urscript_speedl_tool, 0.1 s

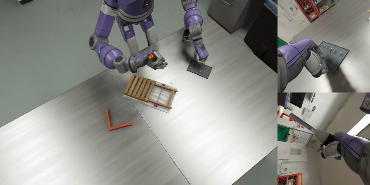R 99 735 500, 73 -8 -67, 56 -49 67, 0, tips 35 62 104, 20 36 70, 6 35 69, -9 32 64. L 366 1084 768, 1 100 -8, -55 7 83, 3, tips 18 -34 106, 18 -60 108, 6 -43 74, -10 -40 66. Base. Camera 1100, -3 89 45, 100 3 0

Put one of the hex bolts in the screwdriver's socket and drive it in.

speedl(in_tool([0.000, 0.000, 0.000, 0.00, 0.00, 0.00]), a=5) # right
rq_move(255) # right
set_thumb([0.000, 0.000, 0.000]) # right
set_index([0.000, 0.000, 0.000]) # right
set_middle([0.000, 0.000, 0.000]) # right
set_ring([0.000, 0.000, 0.000]) # right
speedl(in_tool([0.012, -0.004, 0.022, -0.08, -0.03, 0.00]), a=5) # left
rq_move(248) # left
set_thumb([0.000, 0.000, 0.000]) # left
set_index([0.000, 0.000, 0.000]) # left
set_middle([0.000, 0.000, 0.000]) # left
set_ring([0.000, 0.000, 0.000]) # left
set_base([0.000, 0.000, 0.00])
